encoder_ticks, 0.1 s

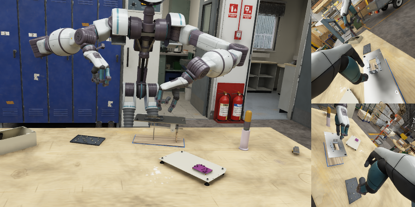R joints 48 69 -31 123 67 -65 14, 598 -307 274, 0 0 -100, 87 49 0, 28, tips 24 25 133, 25 91 135, 8 54 93. L joints 90 38 -86 92 110 -52 -53, 681 7 187, -1 -12 -99, 5 99 -12, 16, tips 21 -32 153, 23 -83 155, 9 -54 93. Torso joints 517. Base. Camera 1966 -312 532, -95 20 -24, 19 98 6
2593,2834,1699,3452,2809,1310,2210,28,24,25,133,25,91,135,8,54,93,3070,2483,1075,3092,3294,1452,1450,16,21,-32,153,23,-83,155,9,-54,93,517,0,0,2048

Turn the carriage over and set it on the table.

2593,2834,1699,3452,2809,1310,2210,28,24,24,133,25,91,135,8,54,92,3075,2480,1081,3084,3299,1443,1449,16,22,-33,153,23,-83,155,9,-55,92,517,0,0,2048
